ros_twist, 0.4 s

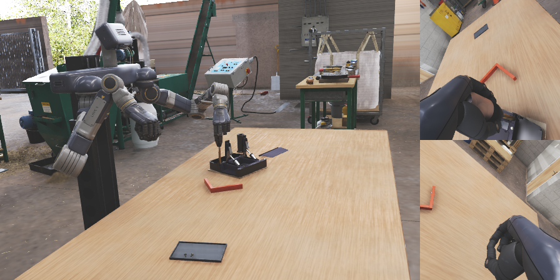R 383 -320 256, 0 1 -100, 100 0 0, 0, tips 16 44 106, 19 50 107, 6 43 71, -10 41 63, -21 39 58. L 470 135 157, 0 2 -100, -34 94 1, 28, tips 15 -23 124, 23 -66 125, 6 -65 125, -10 -40 61, -20 -39 55. Base. Camera 1099 -1510 580, -37 90 -23, 93 36 -6

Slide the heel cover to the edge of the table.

right_twist: {linear: {x: 0.001, y: 0.000, z: 0.000}, angular: {x: 0.00, y: 0.00, z: 0.00}}
right_gripper: {position: 0.000}
right_thumb: {thumb_x: 0.000, thumb_y: 0.000, thumb_z: 0.000}
right_index: {index_x: 0.000, index_y: 0.000, index_z: 0.000}
right_middle: {middle_x: 0.000, middle_y: 0.000, middle_z: 0.000}
right_ring: {ring_x: 0.000, ring_y: 0.000, ring_z: 0.000}
right_little: {little_x: 0.000, little_y: 0.000, little_z: 0.000}
left_twist: {linear: {x: 0.001, y: 0.001, z: 0.029}, angular: {x: 0.00, y: 0.00, z: 0.00}}
left_gripper: {position: 0.013}
left_thumb: {thumb_x: -0.002, thumb_y: 0.000, thumb_z: -0.002}
left_index: {index_x: 0.000, index_y: 0.000, index_z: 0.000}
left_middle: {middle_x: 0.000, middle_y: 0.000, middle_z: 0.000}
left_ring: {ring_x: 0.000, ring_y: -0.001, ring_z: -0.007}
left_little: {little_x: -0.001, little_y: 0.000, little_z: -0.006}
cmd_vel: {linear: {x: 0.000, y: 0.000}, angular: {z: 0.000}}
